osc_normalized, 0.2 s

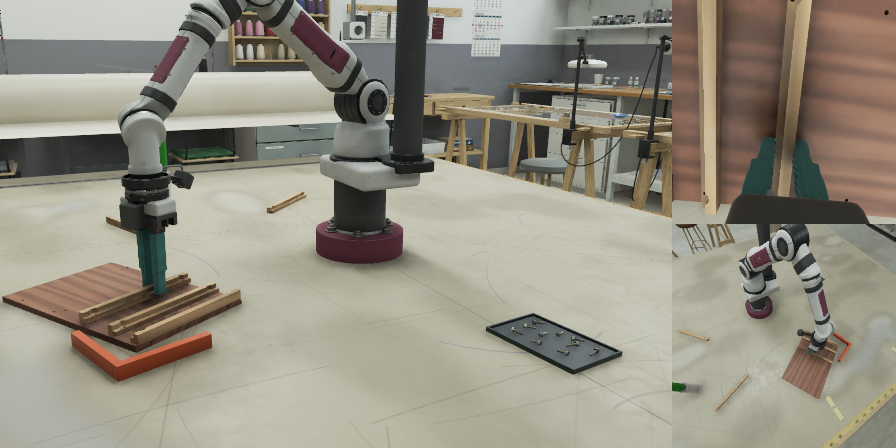R 413 98 29, 0 0 -100, 50 -86 0, 14. Camera 574 1058 379, -43 -87 -26, -90 44 0

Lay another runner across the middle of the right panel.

[0.005, -0.004, -0.022, 0.000, 0.000, 0.000, 0.99]
